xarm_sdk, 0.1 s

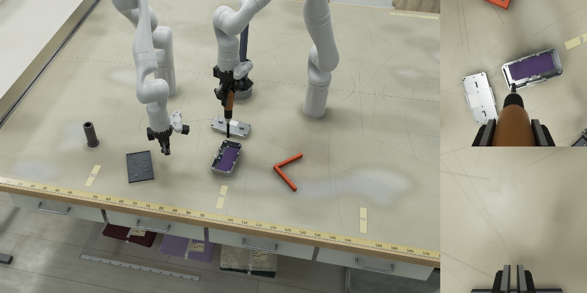R 482 -195 88, -12 2 -99, 94 33 -11, 6. L 357 14 267, 0 0 -100, 91 -42 0, 36. Camera 1592 258 1328, -68 -15 -72, -21 98 -1
right.set_servo_cartesian([482.4, -195.1, 87.6, -173.7, -3.3, 108.8])
right.set_gripper_position(64)
left.set_servo_cartesian([357.2, 13.7, 267.4, -180.0, -0.1, 65.2])
left.set_gripper_position(359)

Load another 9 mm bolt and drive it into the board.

right.set_servo_cartesian([480.5, -245.0, 90.7, -176.8, -0.6, 93.9])
right.set_gripper_position(82)
left.set_servo_cartesian([357.2, 13.7, 268.7, -180.0, -0.2, 65.2])
left.set_gripper_position(5)
